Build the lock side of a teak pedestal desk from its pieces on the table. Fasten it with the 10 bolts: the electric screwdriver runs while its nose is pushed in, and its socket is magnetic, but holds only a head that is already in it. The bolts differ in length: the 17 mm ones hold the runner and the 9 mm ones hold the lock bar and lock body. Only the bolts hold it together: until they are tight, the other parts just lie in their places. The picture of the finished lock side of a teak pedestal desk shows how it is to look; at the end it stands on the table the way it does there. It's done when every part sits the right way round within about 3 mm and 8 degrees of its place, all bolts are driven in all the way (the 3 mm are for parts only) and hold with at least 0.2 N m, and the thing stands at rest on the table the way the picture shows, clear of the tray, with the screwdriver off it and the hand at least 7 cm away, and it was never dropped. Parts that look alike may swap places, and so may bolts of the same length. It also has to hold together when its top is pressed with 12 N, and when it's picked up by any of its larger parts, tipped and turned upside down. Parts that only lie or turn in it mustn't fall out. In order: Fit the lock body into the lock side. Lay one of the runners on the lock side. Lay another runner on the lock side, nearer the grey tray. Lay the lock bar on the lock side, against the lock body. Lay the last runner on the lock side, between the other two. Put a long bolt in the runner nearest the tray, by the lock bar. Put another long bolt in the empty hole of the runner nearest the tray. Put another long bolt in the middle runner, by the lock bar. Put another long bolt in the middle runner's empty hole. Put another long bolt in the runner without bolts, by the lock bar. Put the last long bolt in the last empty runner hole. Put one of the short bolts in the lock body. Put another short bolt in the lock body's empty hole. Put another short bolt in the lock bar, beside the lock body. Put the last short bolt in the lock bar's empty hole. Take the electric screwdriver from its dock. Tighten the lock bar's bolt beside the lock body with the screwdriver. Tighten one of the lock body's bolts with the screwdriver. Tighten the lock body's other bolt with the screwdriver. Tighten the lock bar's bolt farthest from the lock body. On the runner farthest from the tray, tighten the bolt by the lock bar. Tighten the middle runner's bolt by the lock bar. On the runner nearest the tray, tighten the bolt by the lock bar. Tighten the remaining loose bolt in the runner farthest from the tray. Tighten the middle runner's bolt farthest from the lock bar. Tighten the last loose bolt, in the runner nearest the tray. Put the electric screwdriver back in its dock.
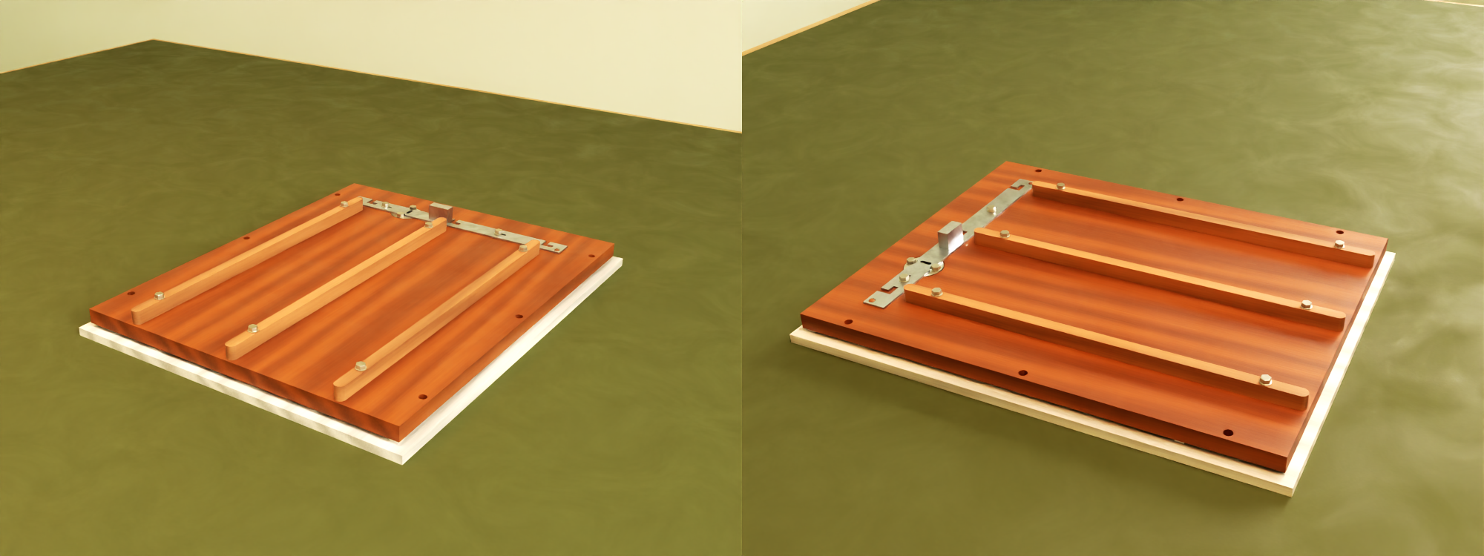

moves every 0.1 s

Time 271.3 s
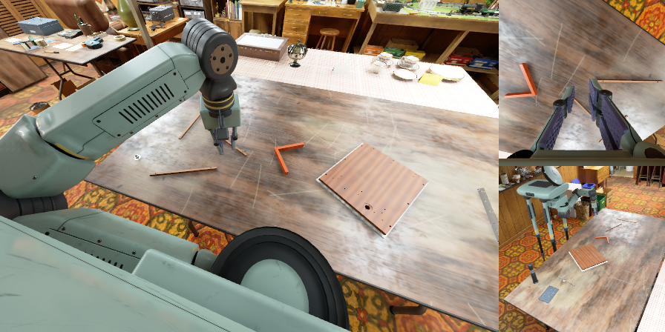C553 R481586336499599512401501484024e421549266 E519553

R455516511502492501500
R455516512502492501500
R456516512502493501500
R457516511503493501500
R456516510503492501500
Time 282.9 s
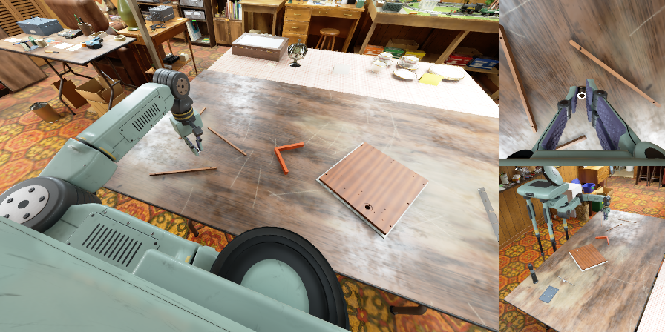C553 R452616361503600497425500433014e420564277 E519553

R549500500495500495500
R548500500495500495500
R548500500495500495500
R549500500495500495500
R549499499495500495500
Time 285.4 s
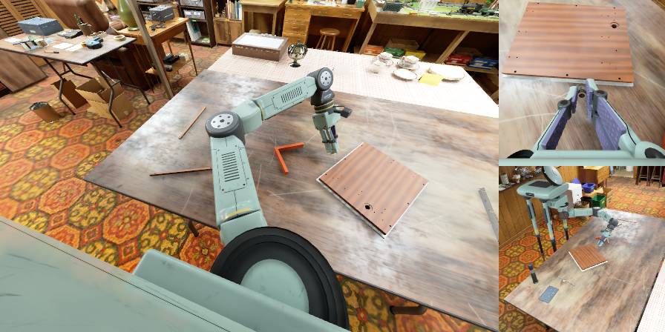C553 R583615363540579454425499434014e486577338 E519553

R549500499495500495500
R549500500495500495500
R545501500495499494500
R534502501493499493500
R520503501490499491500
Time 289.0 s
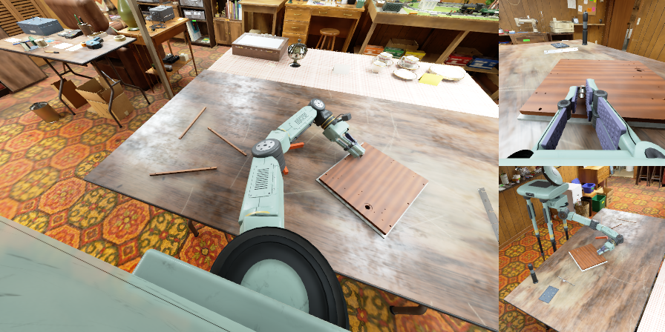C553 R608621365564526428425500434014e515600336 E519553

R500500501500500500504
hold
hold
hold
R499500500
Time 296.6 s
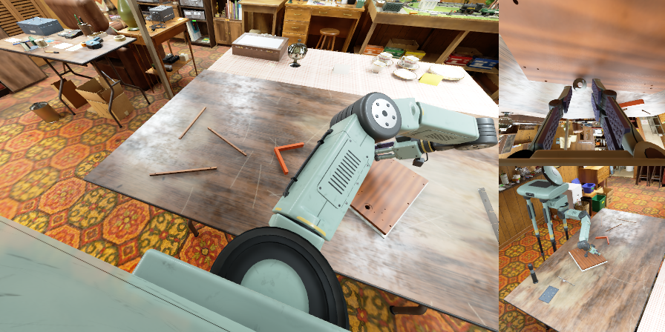C553 R613619360446574539441500419034e558554321 E519553

R495506507501487500500
R497505506500490500500
R499502504500494500500
hold
hold
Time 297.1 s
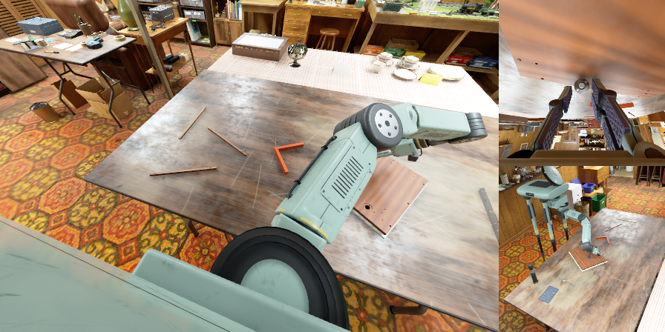C553 R612621362441574532452500412034e562559320 E519553

hold
R500500500
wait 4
R500501500
R500502500
R500504500
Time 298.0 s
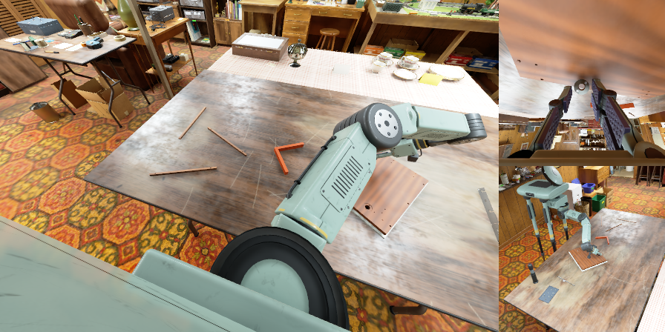C553 R612621362442574532451500413034e561559320 E519553

R500504500
R500500500
hold
hold
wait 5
R500500500500500500488
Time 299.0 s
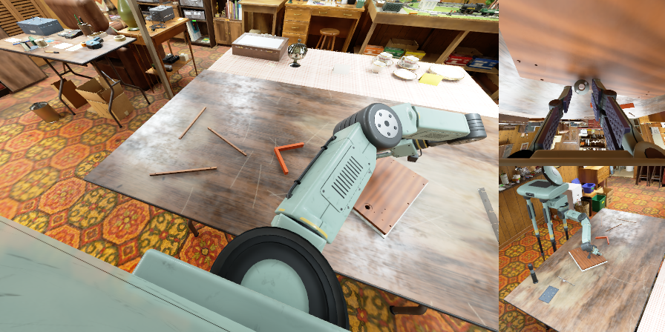C553 R612621362441574532451500413034e562559320 E519553

hold
hold
hold
hold
R501500500500500500494
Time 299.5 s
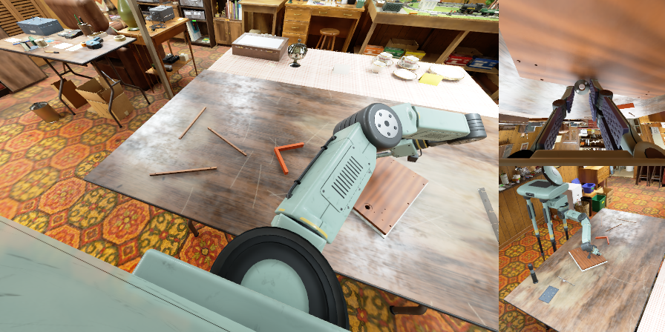C553 R612621362441574532451500413025e561559320 E519553

hold
R500500500
hold
hold
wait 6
R500500500499500498500
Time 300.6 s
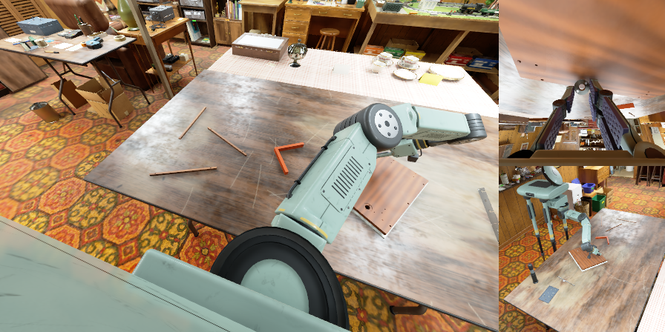C553 R612621362442574532451500413025e562559320 E519553

R499499500498500495500
R498498501495500491500
R498498501492499488500
R498497501491499485500
R498497502491500484500
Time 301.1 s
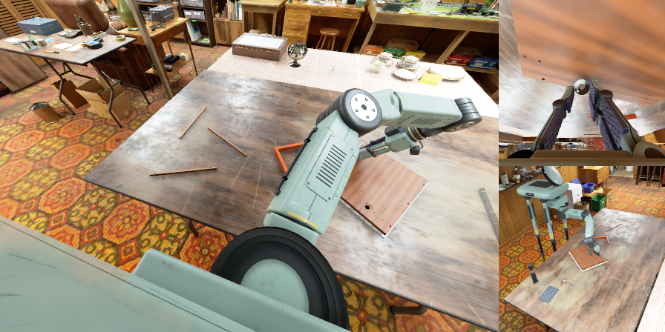C553 R611620363458588523452500412025e552555326 E519553

R497497502491500483500
R497499502490500483500
R498500502490500484500
R498501502490500484500
R498502501491500484500
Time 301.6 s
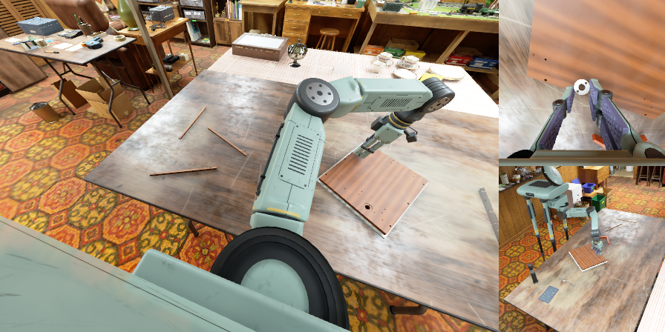C553 R610620364486599508452500412025e533554334 E519553

R497502501491500484500
R497502501491500484500
R497502501491500484500
R498502501491500485500
R499502500491500486500
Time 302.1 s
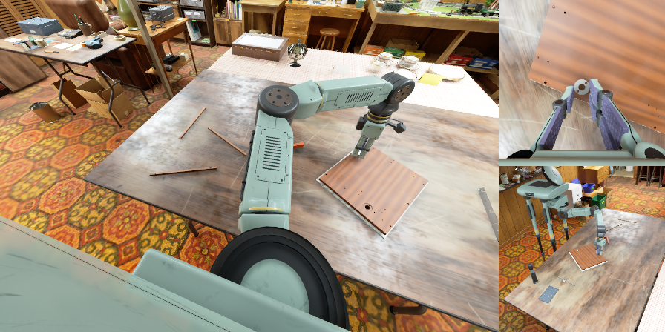C553 R609620364515599492452500412025e515560339 E519553

R499501501494500489500
R499501501496500492500
R500500500498500496500
hold
hold
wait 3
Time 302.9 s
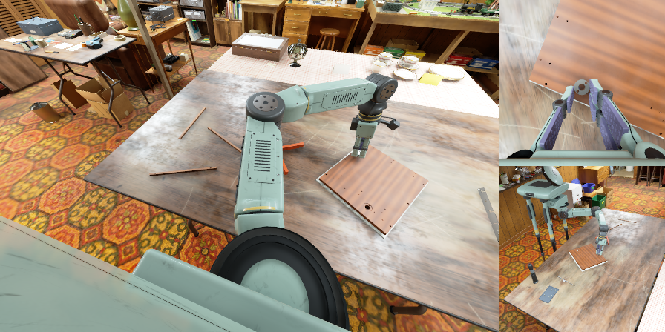C553 R609621364524596487452500412025e509564340 E519553

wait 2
R499502501
R499503501
R500504500
R500503500
R500503500
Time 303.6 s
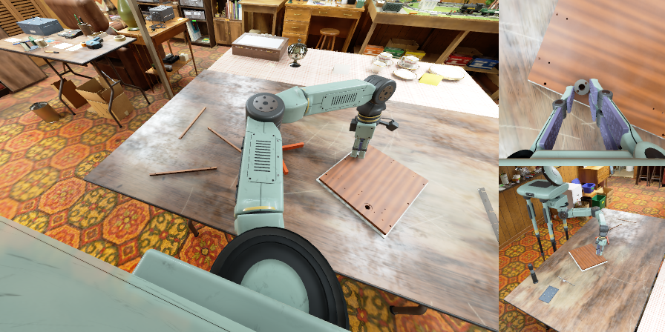C553 R609622364524596487452500412025e509565340 E519553

R500503500
R500500500
hold
hold
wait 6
R500500500500500500514
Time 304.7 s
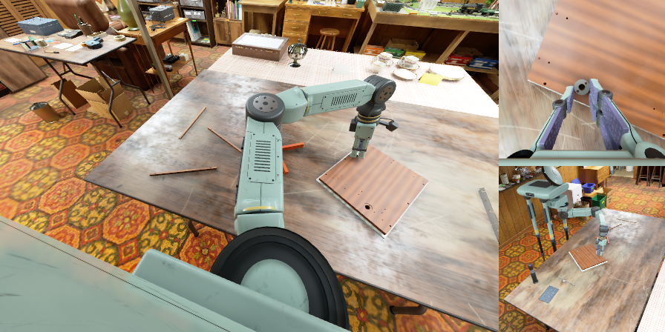C553 R609622364524596487452500412025e509565340 E519553

R500500500500500500509
hold
hold
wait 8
R500499500
R500497499
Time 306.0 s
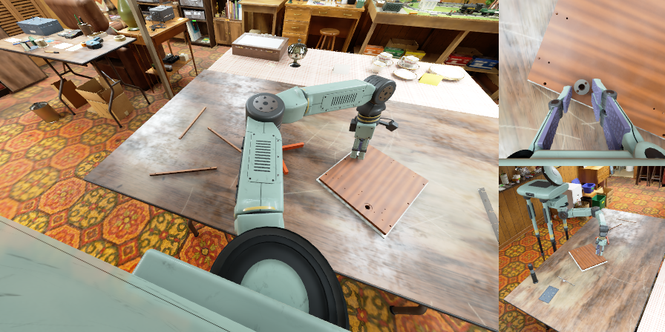C553 R609622364524596487452500412034e509565340 E519553

R501493499501500502500
R501490499503500506500
R503489498506500510500
R505490497508500514500
R506491497508500514500
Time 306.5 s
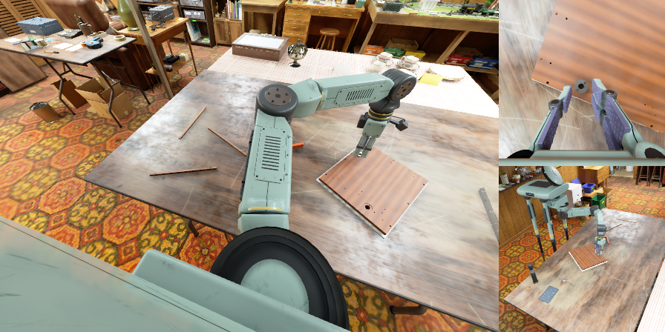C553 R610617363511599494452500412034e517558338 E519553

R504494498506500511500
R502497499504500507500
hold
hold
hold
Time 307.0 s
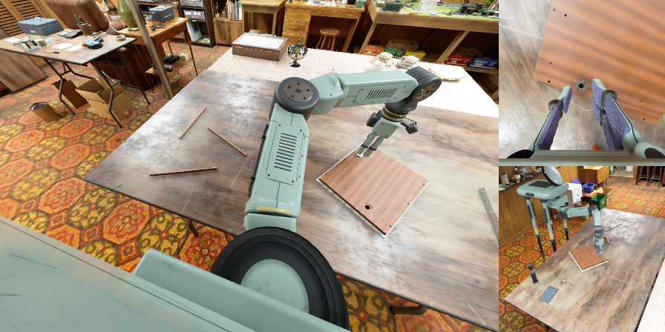C553 R611616363500600500452500412034e524554337 E519553

hold
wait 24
R500504500
R500508500
R500511500
R500512500
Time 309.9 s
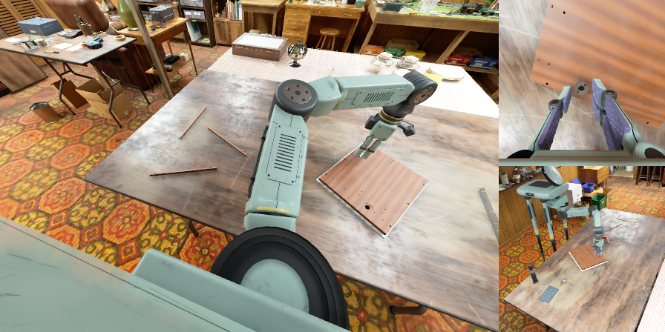C553 R611619363500600500452500412034e524556337 E519553

R500511500
R501507500
R501503500
R500501500
hold
hold
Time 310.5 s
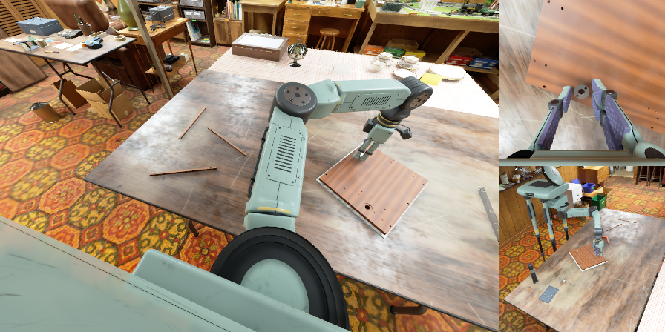C553 R611622363500600500452500412034e524557337 E519553

hold
hold
hold
hold
R500500500500500500486
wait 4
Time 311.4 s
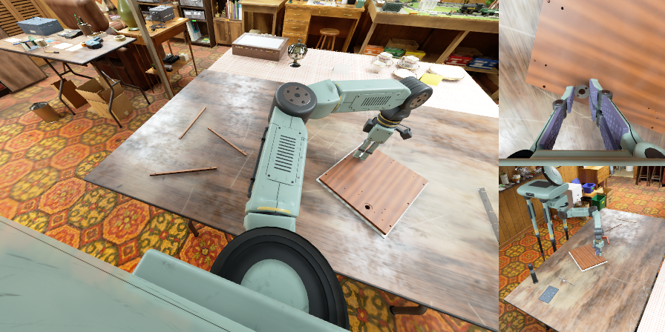C553 R611622363500600500452500412025e524557337 E519553

R500500500500500500493
R500500500500500500504
hold
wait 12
R500499500
R499496498500501500500
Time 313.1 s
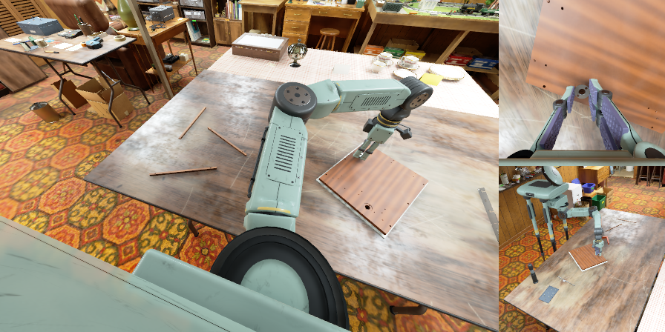C553 R611622363500600500452500412024e524557337 E519553

R498493494500504500500
R496492483500511500500
R493493471500518500500
R490496460500525500500
R488498453499529501500
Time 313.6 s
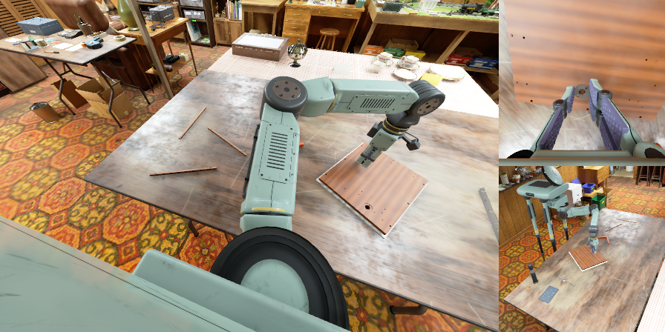C553 R608619349501600501428501431024e518554338 E519553

R487500450499531501500
R488499450499531500500
R488499451499530500500
R488499450499531501500
R488500450499531501500
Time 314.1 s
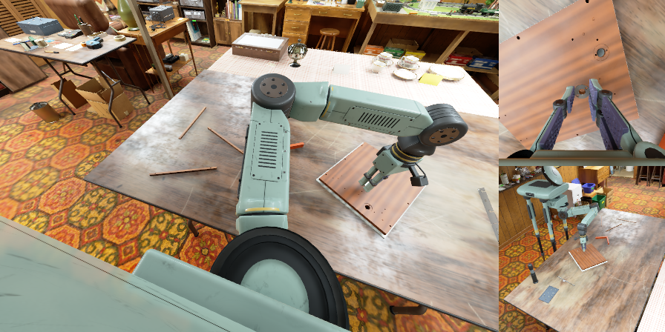C553 R601618322501600501402501481024e512553338 E519553

R489502452499529501500
R491505462499523500500
R493508475499516500500
R496508487499508500500
R499506495
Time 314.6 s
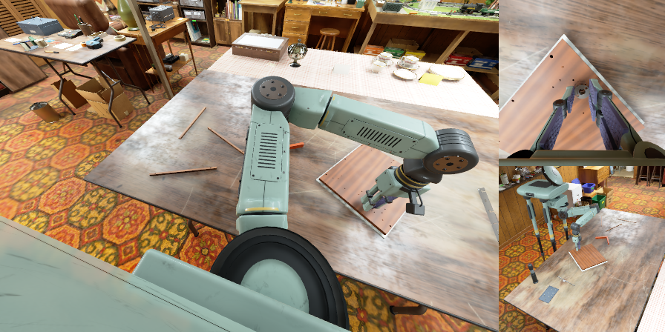C553 R598621307501600500401501511024e512555338 E519553

hold
hold
R500500501
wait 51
R500500500501501500500
R501501500
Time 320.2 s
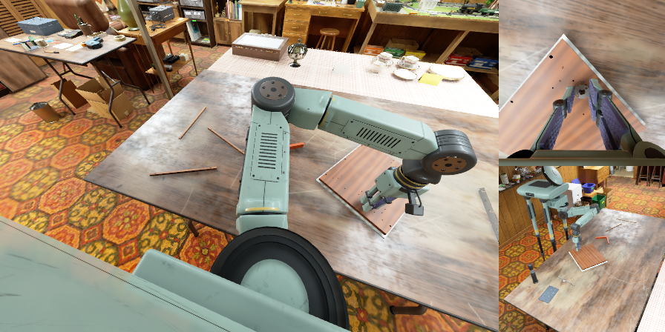C553 R598622307501600500401501512024e512555338 E519553

hold
R501501500
R500501500
R500502500
hold
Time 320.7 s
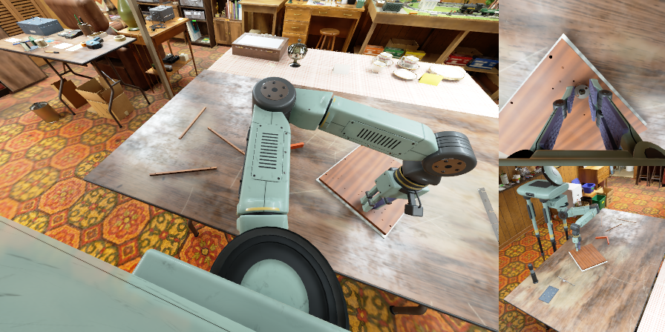C553 R598622307501600501401501512024e513555338 E519553

R500501500
R499501500
hold
R500501499
R501501499
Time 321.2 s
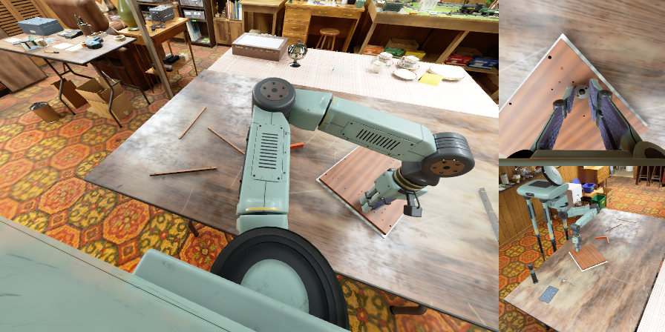C553 R598623307501600501401501512024e513555338 E519553

R501501500
R501501500
R501501500
R501502501
R500502501
R500502501500500500500
R500501500
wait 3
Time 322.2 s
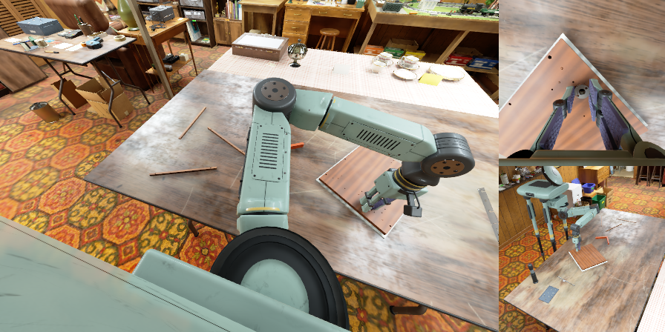C553 R598623307500600501401500512024e513555338 E519553

R501501500
hold
R500501500
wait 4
Re501495499
hold
hold
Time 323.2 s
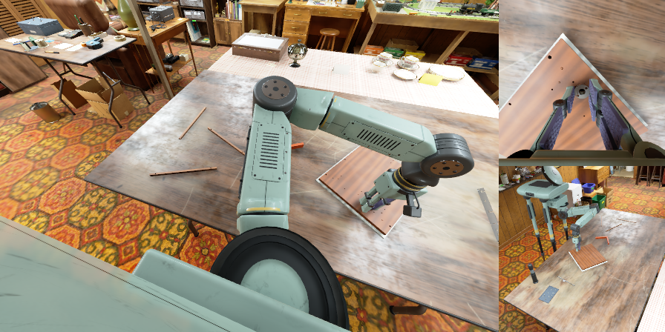C553 R598624307500600501401500512024e513554338 E519553

R500502500
R499502500
R499501500
R500501500
hold
R501501500
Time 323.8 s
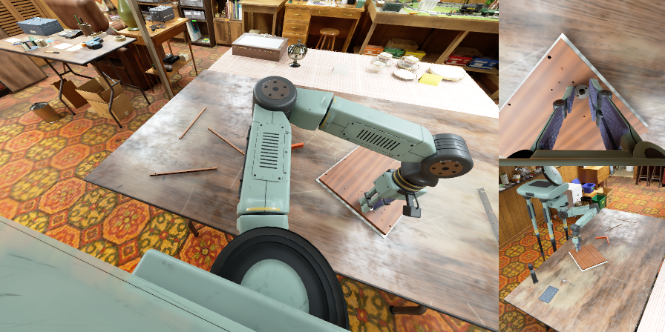C553 R598624307500600500401500512024e513554338 E519553

hold
R500501501
hold
R499501501
R499502500
hold
R500502499
hold
R500501500
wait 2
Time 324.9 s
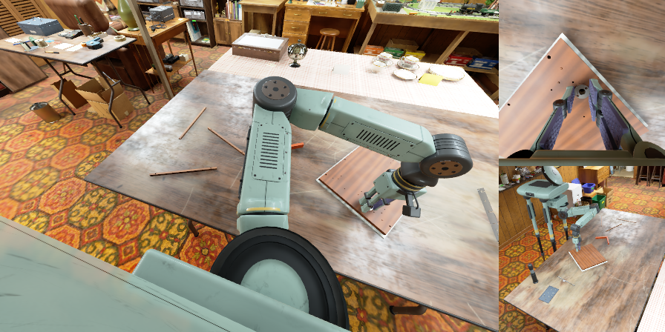C553 R598624307500600500401500512024e513555338 E519553

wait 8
R500501500500500500515
R500501500500500500509
hold
hold
hold
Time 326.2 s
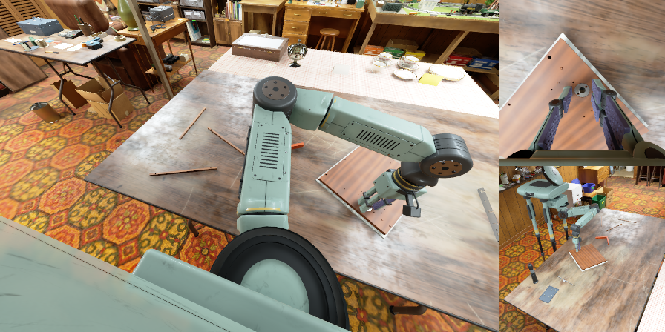C553 R598624307500600500401500512033e513555338 E519553

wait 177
R499499500
R498495501
R496488502
R491480505500498500500
R484478509500495500487
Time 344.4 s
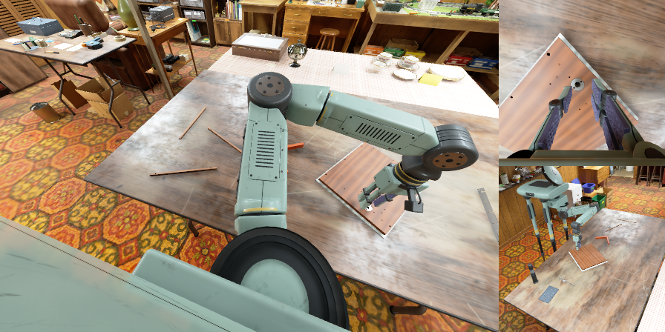C553 R596619308500600500401500511034e510552338 E519553

R474484515500489500500
R464491519500484500500
R458496521500481500500
R455499523500479501500
R455500524500478501500
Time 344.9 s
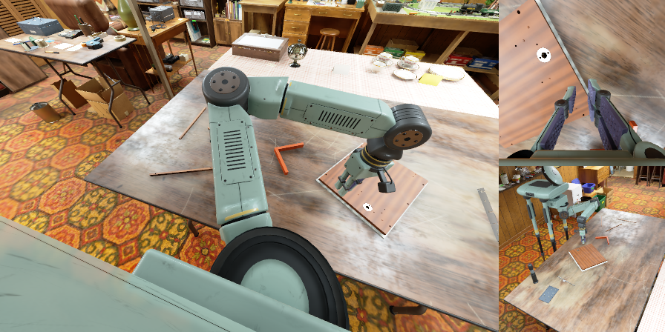C553 R575614319500600501402500478021e488549335 E519553

R456500524500478500500
R456501523500478500500
R455501522500478501500
R455501522500478501500
R455501523500478501500
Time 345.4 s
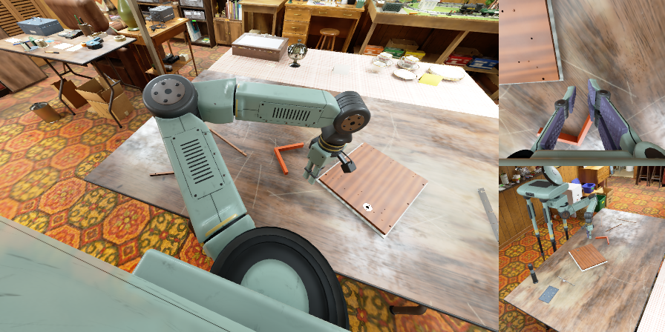C553 R551615331500600501419501441021e463548325 E519553

R455502523500477500500
R456502523500478500500
R457502523500478501500
R456501524500478501500
R456501523500479500500
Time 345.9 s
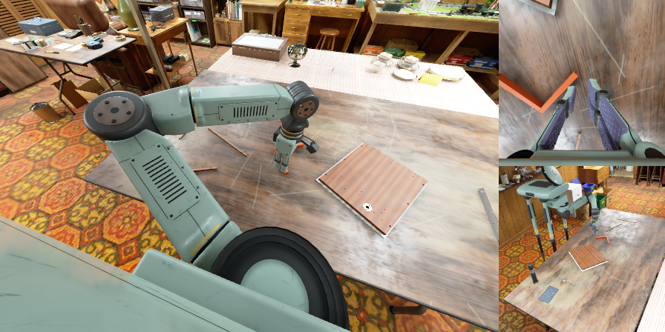C553 R527615344500600500449500414021e444549311 E519553

R456501522500479500500
R457501523500478501500
R458500524500478501500
R457499525500479500500
R455499525500478500500
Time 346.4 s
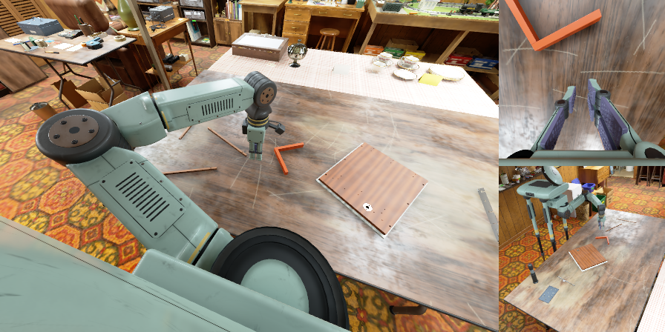C553 R504615356501600500487500401021e434549299 E519553

R455500523500478501500
R454501523501478501500
R456501522501479501500
R455500523500478500500
R456500523500478500500
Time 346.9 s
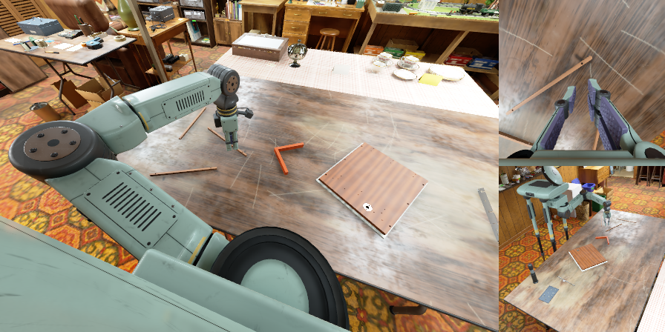C553 R482616367500600500524500403021e430550293 E519553

R456500523501478501500
R455501524501478501500
R455501523500478501500
R456502522500478500500
R456501522501478500500
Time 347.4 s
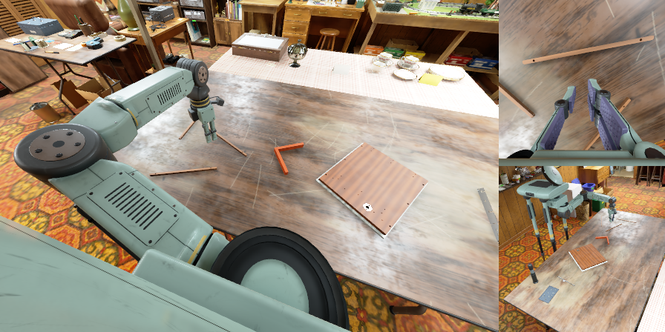C553 R455616380501600499563499423021e430551293 E519553

R455500523501478501500
R456500523500479501500
R456500523500479501500
R457501522501479501500
R459501522501479501500
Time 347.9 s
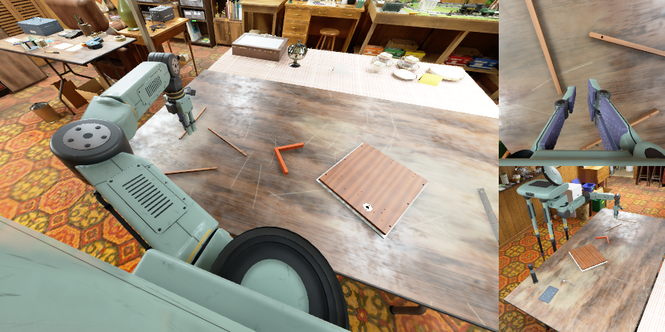C553 R431616391500600499588499453021e433554300 E519553

R465502521501482501500
R474502516501486501500
R485500509501492501500
R494499504
R499500502500499501500
